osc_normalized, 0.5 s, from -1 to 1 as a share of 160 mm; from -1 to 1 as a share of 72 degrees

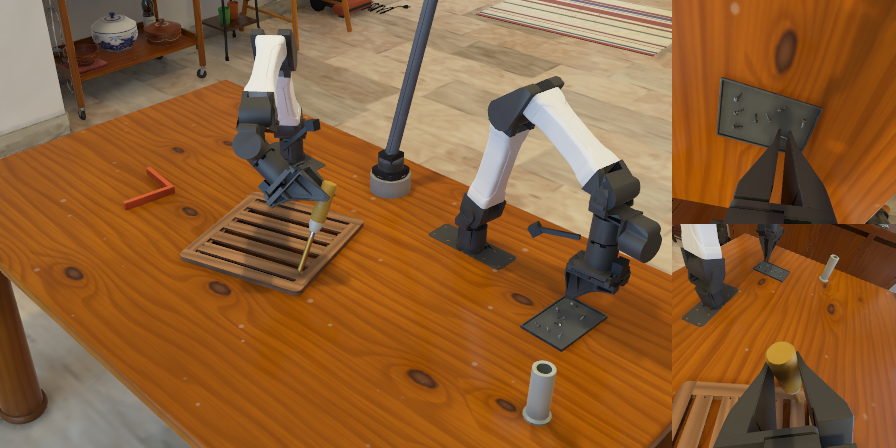R 341 137 183, -18 79 -58, 83 44 34, 31. L 119 582 53, 4 0 -100, -100 -4 -4, 9. Camera 1321 1198 1026, -58 -61 -54, -72 69 -2

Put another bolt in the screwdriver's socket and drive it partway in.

[0.000, 0.000, 0.000, 0.000, 0.000, 0.000, 0.44, -0.165, 0.025, -0.146, 0.000, 0.030, 0.020, 0.75]
